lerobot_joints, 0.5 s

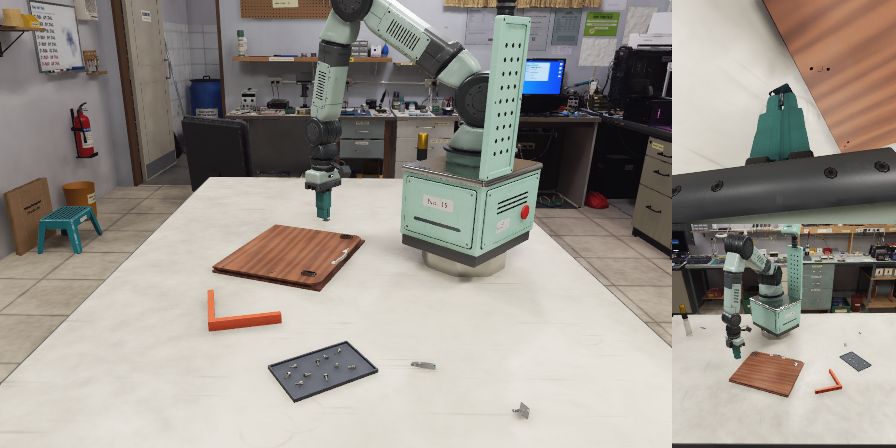R joints -25 49 -6 120 21 12 -6, 373 109 57, 0 0 -100, -11 99 0, 3. Camera -596 1012 487, 67 -66 -33, -70 -72 1
{"j1.pos": -25.2, "j2.pos": 49.2, "j3.pos": -5.6, "j4.pos": 120.1, "j5.pos": 21.5, "j6.pos": 11.6, "j7.pos": -5.9, "grip.pos": 3}

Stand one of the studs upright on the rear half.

{"j1.pos": -30.9, "j2.pos": 50.6, "j3.pos": -6.3, "j4.pos": 118.3, "j5.pos": 22.6, "j6.pos": 12.3, "j7.pos": -2.7, "grip.pos": 0}
